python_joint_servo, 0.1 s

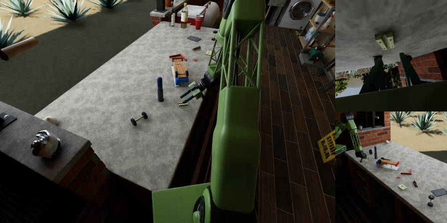R joints 16 48 116 59 59 16, 727 -11 45, -7 79 -61, -100 -9 0, 42. Torso joints 580. Base. Head -8 48. Camera 18 184 740, 66 -9 -74, -14 -99 0
arm.servo_j([0.287, 0.843, 2.031, 1.028, 1.028, 0.284])
arm.gripper.move(0.042)
torso.move(0.580)
base.move(0.000, 0.000, 0.000)
head.move(-0.138, 0.838)

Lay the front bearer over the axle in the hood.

base.move(0.000, 0.000, -0.061)
head.move(-0.136, 0.838)
